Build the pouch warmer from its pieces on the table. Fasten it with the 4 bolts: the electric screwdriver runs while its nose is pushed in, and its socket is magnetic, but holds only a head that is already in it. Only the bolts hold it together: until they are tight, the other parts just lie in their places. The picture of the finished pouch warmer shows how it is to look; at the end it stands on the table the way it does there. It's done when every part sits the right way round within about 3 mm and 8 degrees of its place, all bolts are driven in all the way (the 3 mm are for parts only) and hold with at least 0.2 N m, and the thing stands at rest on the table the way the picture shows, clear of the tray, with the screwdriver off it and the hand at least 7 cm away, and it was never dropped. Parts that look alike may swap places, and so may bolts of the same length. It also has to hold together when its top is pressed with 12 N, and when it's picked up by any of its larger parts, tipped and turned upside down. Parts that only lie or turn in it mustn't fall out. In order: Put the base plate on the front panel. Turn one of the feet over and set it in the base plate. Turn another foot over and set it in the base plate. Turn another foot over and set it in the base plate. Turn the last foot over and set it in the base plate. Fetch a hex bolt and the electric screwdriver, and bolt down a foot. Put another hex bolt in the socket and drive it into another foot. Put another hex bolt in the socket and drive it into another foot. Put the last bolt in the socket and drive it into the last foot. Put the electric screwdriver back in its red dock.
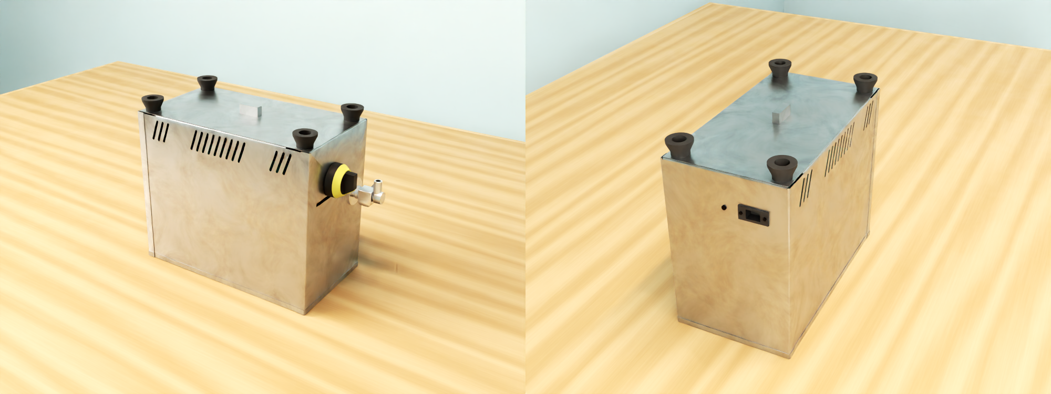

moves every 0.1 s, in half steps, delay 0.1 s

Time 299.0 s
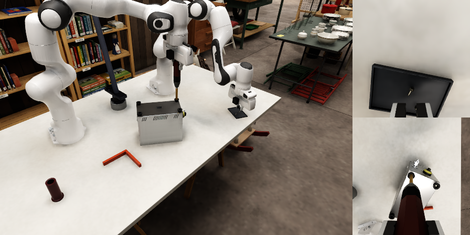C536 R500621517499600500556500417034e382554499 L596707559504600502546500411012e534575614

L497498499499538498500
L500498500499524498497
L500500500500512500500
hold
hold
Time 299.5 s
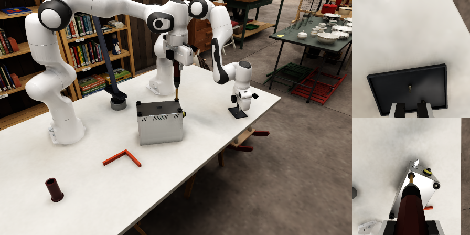C536 R500621517499600500556500417034e382554499 L596706558505600501515500401013e535575616

hold
hold
hold
hold
hold
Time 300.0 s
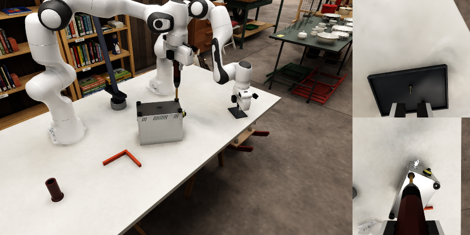C536 R500621517499600500556500417034e382554499 L596706559505600501516500401013e535575616

hold
R500508500
hold
hold
R500508500
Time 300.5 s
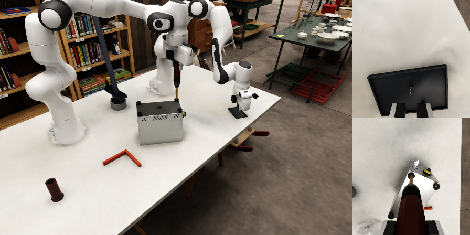C536 R500621517499600500557500418034e382554499 L596706559505600501516500401013e535575616

hold
hold
hold
hold
hold
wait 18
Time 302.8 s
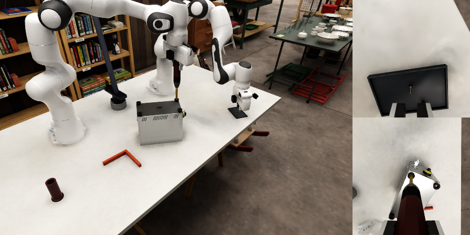C536 R500621517499600500556500417034e382554499 L596706559505600501516500401013e535575616

hold
hold
hold
hold
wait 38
L497506499
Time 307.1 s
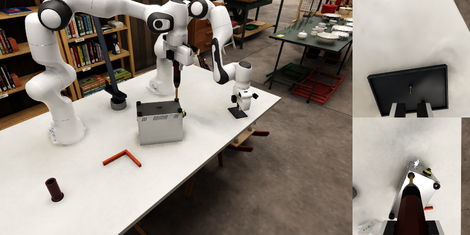C536 R500621517499600500556500417034e382554499 L596706559505600501516500401013e535575616

L494512499
L493518500
L496520501
L496518501
L497512499
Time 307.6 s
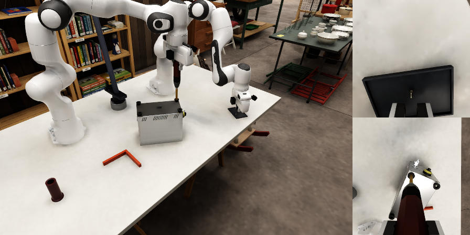C536 R500621517499600500556500417034e382554499 L595710559505600501516500401013e536576615

L500506500
L500506500
hold
hold
hold
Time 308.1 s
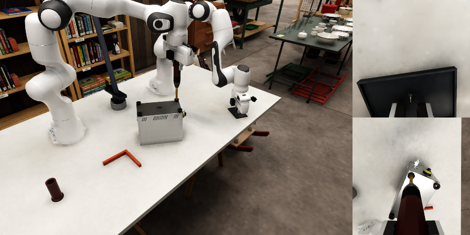C536 R500621517499600500556500417034e382554499 L594711559505600501516500401013e537577615

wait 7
L500502500
L500504500
L500504500
hold
L500502500
hold
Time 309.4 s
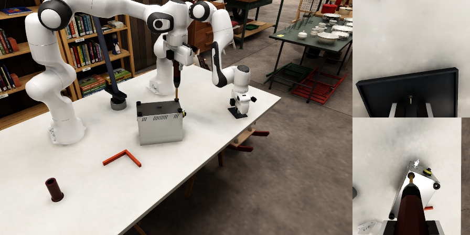C536 R500621517499600500556500417034e382554499 L594712559505600501516500401013e537578615

L500504500
hold
hold
L500502500
hold
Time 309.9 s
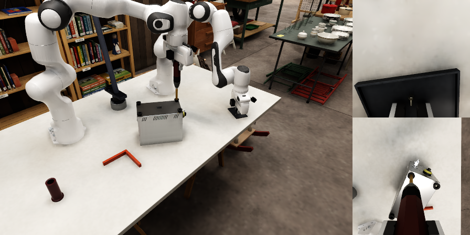C536 R500621517499600500556500417034e382554499 L594712559505600501516500401013e538578614

hold
L499502498
hold
L500504500
hold
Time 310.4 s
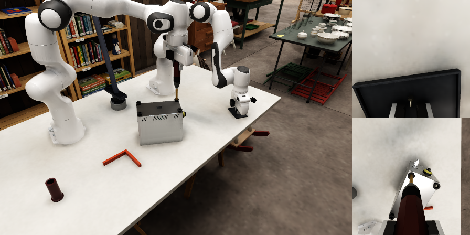C536 R500621517499600500556500417034e382554499 L594713559505600501516500401013e538578614

L500502500
hold
L500502500
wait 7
L500500500500500500497
L500500500500500500508
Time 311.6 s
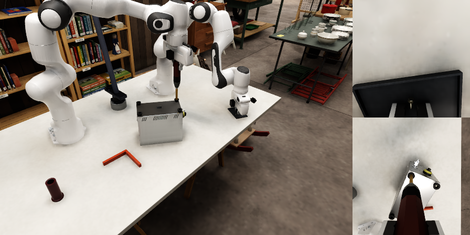C536 R500621517499600500556500417034e382554499 L594714559505600501516500401013e538579614

L500500500500500500497
hold
hold
hold
L500500500500500500497
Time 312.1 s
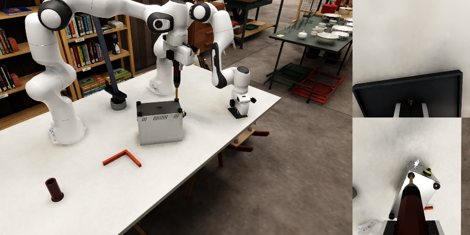C536 R500621517499600500556500417034e382554499 L594714559505600501516500401005e538579614

hold
hold
hold
hold
L500500500500500500508
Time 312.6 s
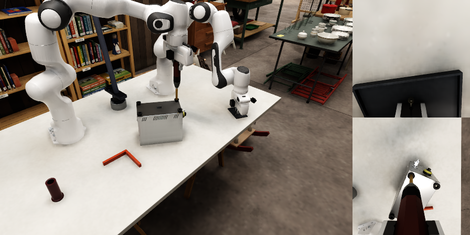C536 R500621517499600500556500417034e382554499 L594714559505600501516500401002e538579614

hold
hold
L500500500500500500508
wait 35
L500498500
L499494498
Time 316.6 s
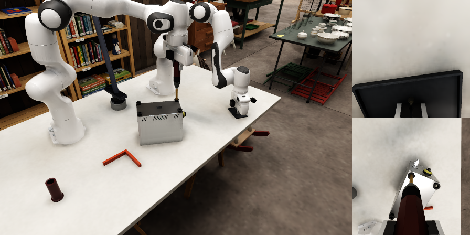C536 R500621517499600500556500417034e382554499 L594714559505600501516500401002e538579614

L499484498501494497500
L498474497503484493500
L494464492503472491500
L485456488506458484500
L477454484508446480500
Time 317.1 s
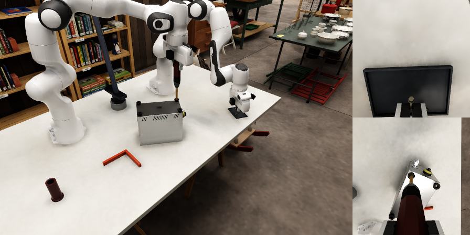C536 R500621517499600500556500417034e382554499 L593707558510599503531500405002e534575612

L468454478513438479500
L465458477517434482500
R498504501 L462458475520434479500
R498498501 L460462476522432483500
R497490499 L458464473524432486500
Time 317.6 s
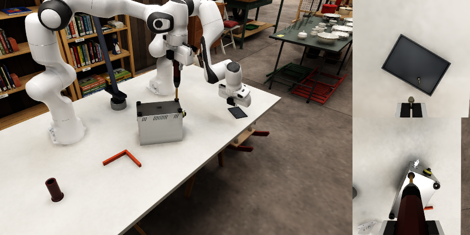C536 R499621517500600500556500417034e382554499 L585696552520595525579500438002e519566602

R501482497 L458466473527432489500
R505468497 L455466473526434492500
R515452494 L455468473527434497500
R532444490 L454470471529432500500
R550440485 L451470470529432504500
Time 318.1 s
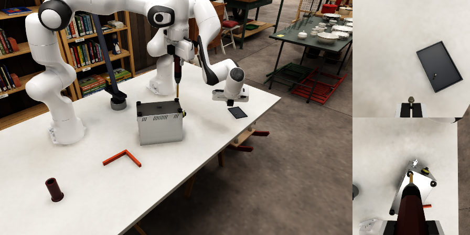C536 R501614516500600500556500417034e382555499 L573687545502585553600500496002e514568593

R567438481 L451470470529432507500
R578444479 L452470468527432511500
R579458478 L450472466526432514500
R570476479 L449470464523432516500
R553494486 L449472467521430520500
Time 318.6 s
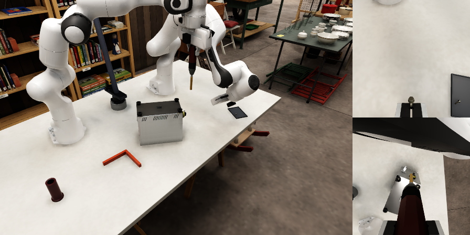C536 R519600511499600500556501417034e400565495 L561679537461570560583499555002e518577584

R535504491 L450472469518430524500
R519506497 L450472469515430526500
R506506498 L450470466512430525500
R500504500 L454470464509430528500
L453470459505430528500
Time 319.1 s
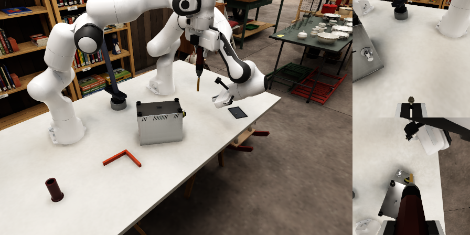C536 R526602509500600500556500417034e410573495 L547671528420551531535499594002e524581585

L454472461502430528500
L454470461497428528500
R500498500 L454470461495428528500
L456470460492430527500
L458470459490430524500
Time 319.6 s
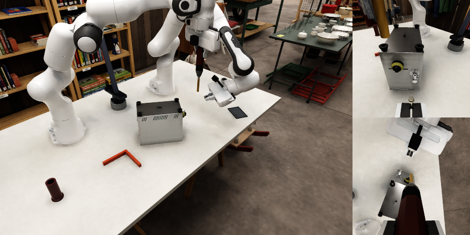C536 R526602509500600500556500417034e410572495 L535664517408529475474500597002e521572594

L461474464488430522500
L464476469486436519500
L470482474486446515500
L479486480490460509500
L487492487493474507500
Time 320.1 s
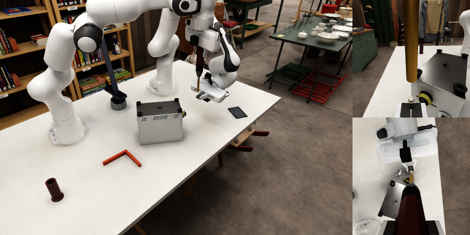C536 R526602509500600500556500417034e410572495 L525658508431509428427500569002e510561602

hold
L499500498498496501500
hold
hold
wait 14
R499504498
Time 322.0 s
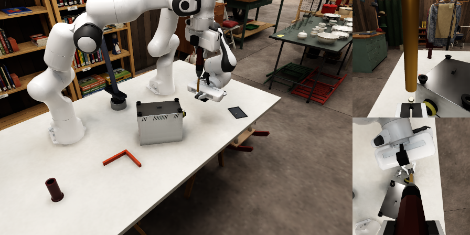C536 R526602509500600500556500417034e410572495 L524657507438505422422500563002e507560603

R495512496
R495516496
R498512497
R499510498
R501508497 L500498500
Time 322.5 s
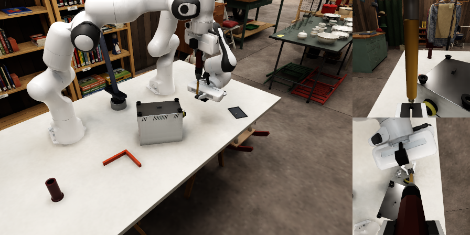C536 R525605508500600500556500417034e408571494 L524657507438505422422500563002e507560603

R499506498
R499504498
R499504498
R500506500
R500508500 L500498500
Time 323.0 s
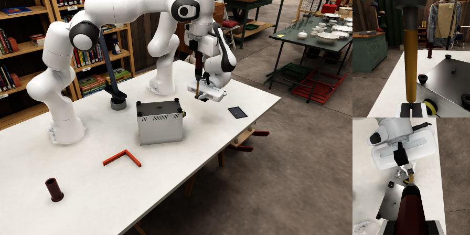C536 R525607508500600501556501417034e407570494 L524657507438506422422500562003e507560603

R500510500 L500498500500500500508
R500510500
R500510500
R500512500
hold
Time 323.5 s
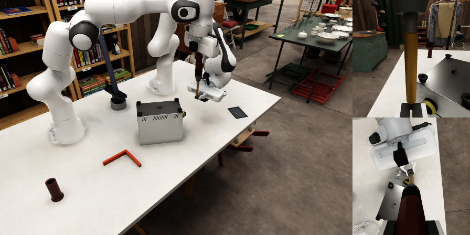C536 R525608508500600501556501417034e407570493 L524657507438506422422500562003e507560603

hold
R500508500
R500506500
R499502498
R499500498
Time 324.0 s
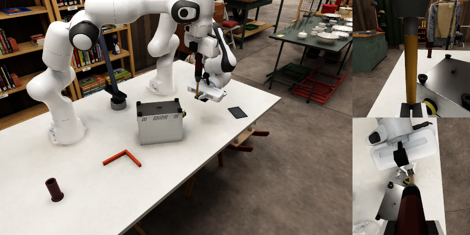C536 R525608508500600500556501417033e407570493 L524657507437506422422500563003e507560603

R500498500
hold
hold
hold
hold
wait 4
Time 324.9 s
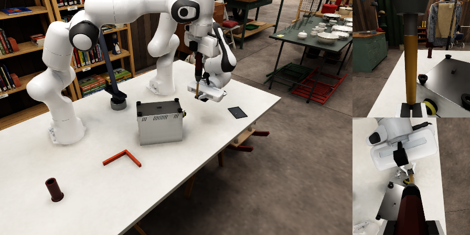C536 R525608508500600501556501417034e407570493 L524657507438506422422500563002e507560603

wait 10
L500498500500500500516
hold
R500500500500500500490
R500496500500500500490
R500494500500500500490 L502502503
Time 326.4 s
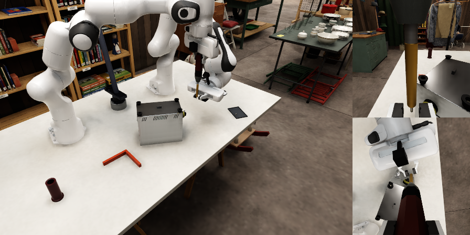C536 R525609508500600500556500417034e407570493 L524657507438506422422500563018e507559603

R499496503500500500490 L507502510
R499496503 L515502519502504499500
R500490500 L525504526503510498500
R500484500 L534510533507520493497
R500478500 L537520537511536488508
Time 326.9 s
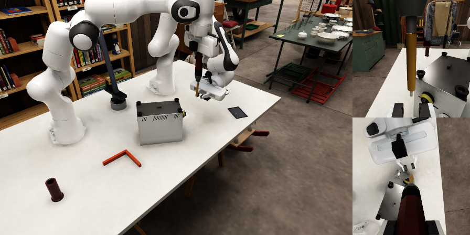C536 R525607508500600500556500417034e407570494 L528657512434508425425500566018e508560604

R494468499 L539528539514550481500
R483458492 L542536537518560476497
R465452487 L545540535517566472500
R446456481 L548542535513570469500
R428466476 L547542538508570468500
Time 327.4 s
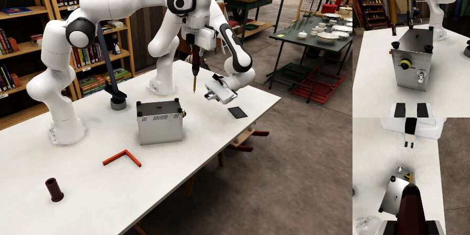C536 R520599506500600500556500417034e404568494 L539666522411532467465500594013e519567599

R414476473 L546542536505568468500
R408486471 L549542537501568466500
R406496467 L549540537496570466500
R403502464 L551538536494570466500
R402504465 L550538534490568468500
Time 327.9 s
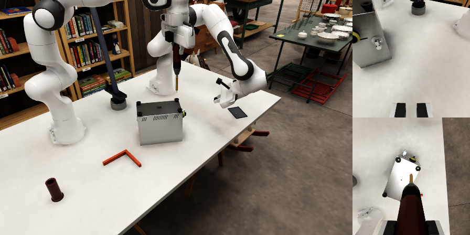C536 R497596498500600500556500417034e380554496 L552676532421558521526501596013e524577590

R401506468 L550538531486568468500
R404512466 L553540532483568471500
R406520465 L551538529478570474500
R409526465 L551538529474570476500
R413532472 L548538528471570479500
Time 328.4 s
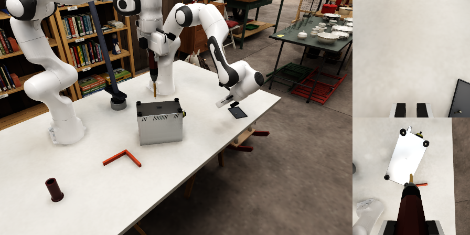C536 R472600489500600501556500417034e355550506 L566686540460579547577501563013e521576587

R425540478 L548538528470568481500
R441546484 L551536529468568485500
R461542488 L550538527464568490500
R477534491 L550536527465568495500
R491524497 L548536525466568499500
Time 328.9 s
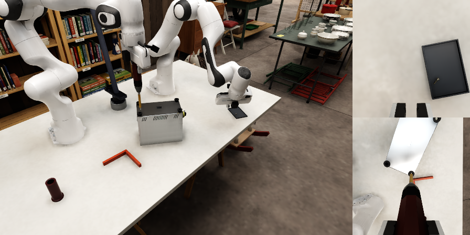C536 R456611484500600501556500417034e339552512 L579696548497594535600501506013e518570594

R497518499 L547534524466564504500
R500512500 L545534523468560507500
R500510500 L537530519474550508500
R500508500 L526522514480536506500
L516512509486522505500
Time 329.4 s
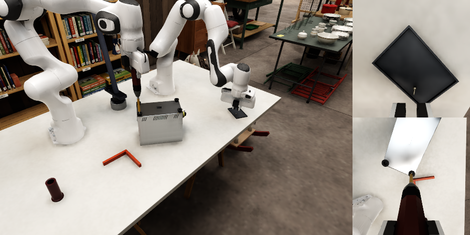C536 R455616484500600501556501417034e339552513 L590705553503600509589501454013e526571602

R500500500
L501502502
L499502498500500500500
hold
hold
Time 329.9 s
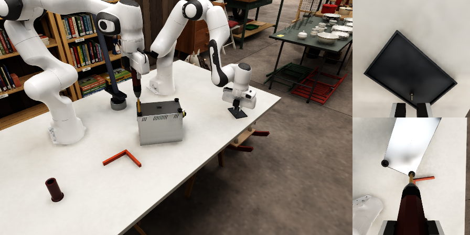C536 R455617484500600500556500417034e339552513 L592706554502600505586500448013e529573605

hold
hold
hold
hold
hold
hold
hold
hold
hold
R502498499
hold
hold
R500496500
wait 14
R500500500
R500502500
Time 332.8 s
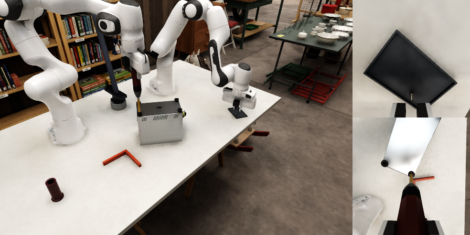C536 R455616484500600500556500417034e339552512 L592706554502600505586500448013e529573605

R500502500
R500500500
R500500500
R500502500
hold
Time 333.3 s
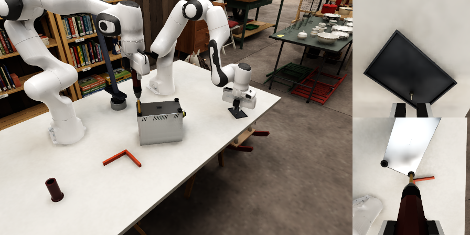C536 R455617484500600500556500417034e339552512 L592706554502600505586500448013e529573605

R500500500
R500500500
R500502500
hold
R500500500
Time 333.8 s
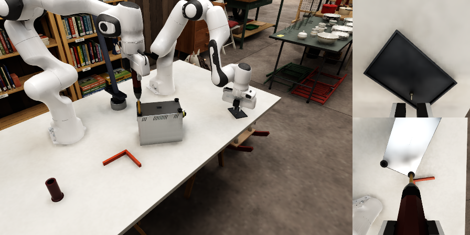C536 R455618484500600500556500417034e339552512 L592706554502600505586500448013e529573605

R500500500
R500500500
R500502500
hold
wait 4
Re497498481
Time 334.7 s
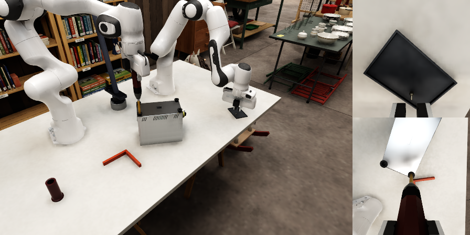C536 R455619484500600500556501417034e340552512 L592706554502600505586500448013e529573605

hold
hold
R497500499
R496500498
R496500498
